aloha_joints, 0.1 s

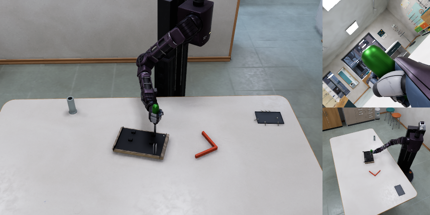R joints -45 21 53 93 36 19 97, 199 -608 194, 99 -11 7, -12 -98 13, 0, tips 30 53 86, 16 30 58, 5 29 58, -8 26 55, -18 25 53. Torso joints 686. Base. Camera 819 -1646 1328, -39 64 -66, 85 53 1
[-0.792, 0.368, 0.921, 1.630, 0.627, 0.332, 1.698, 0.00, 0.030, 0.053, 0.086, 0.016, 0.030, 0.058, 0.005, 0.029, 0.058, -0.008, 0.026, 0.055, -0.018, 0.025, 0.053, 0.686, 0.000, 0.000, 0.000]

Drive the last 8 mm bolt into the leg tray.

[-0.784, 0.368, 0.913, 1.614, 0.628, 0.349, 1.704, 0.00, 0.029, 0.055, 0.085, 0.018, 0.039, 0.045, 0.005, 0.039, 0.049, -0.009, 0.036, 0.045, -0.018, 0.033, 0.040, 0.685, 0.000, 0.000, 0.000]
